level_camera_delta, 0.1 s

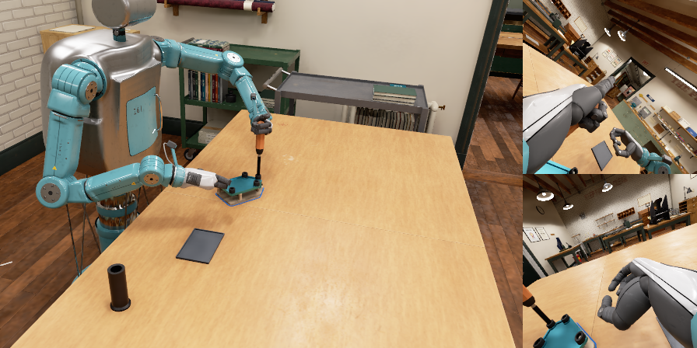R -87 642 1218, 55 44 71, 81 -6 -58, 4, tips 18 33 106, 18 61 108, 6 43 74. L -22 539 1385, -64 -7 -76, -77 2 64, 0, tips 66 -95 80, 23 -37 61, 5 -35 58. Base. Camera 783, 2 45 89, 100 -4 0

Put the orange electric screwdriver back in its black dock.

R500500500500500500501t500500500i500499500m499500500 L500505501500500502500t499499500i500497497m500495496
